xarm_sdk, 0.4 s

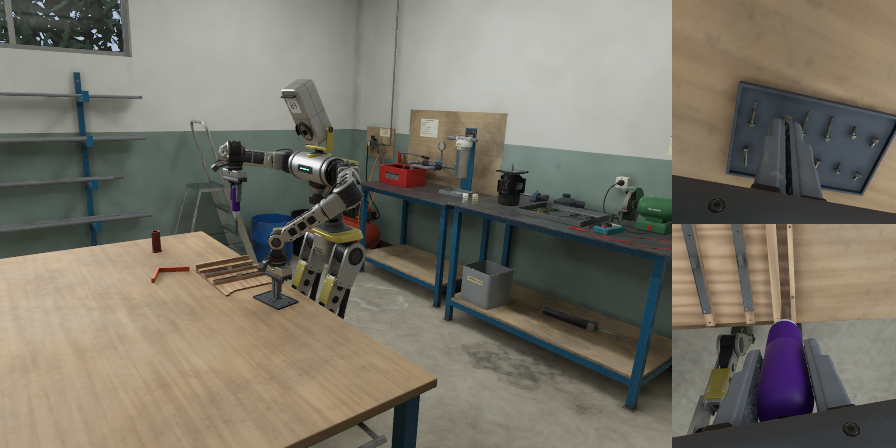R 378 -123 304, 0 0 -100, 18 -98 0, 34. L 428 325 34, 1 -3 -100, 19 -98 3, 2. Base. Camera 1187 1719 708, -57 -78 -25, -81 58 3
right.set_servo_cartesian([378.0, -122.6, 303.9, -179.9, -0.1, 10.1])
right.set_gripper_position(260)
left.set_servo_cartesian([427.8, 324.7, 34.0, 178.3, -0.2, 10.9])
left.set_gripper_position(12)
base.move(0.0, 0.0, 0.0)

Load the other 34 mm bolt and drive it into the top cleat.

right.set_servo_cartesian([387.1, -72.1, 302.6, -179.8, -0.2, 10.1])
right.set_gripper_position(183)
left.set_servo_cartesian([426.3, 284.7, 57.9, 163.8, -4.9, -4.3])
left.set_gripper_position(2)
base.move(0.1, 0.0, 0.0)
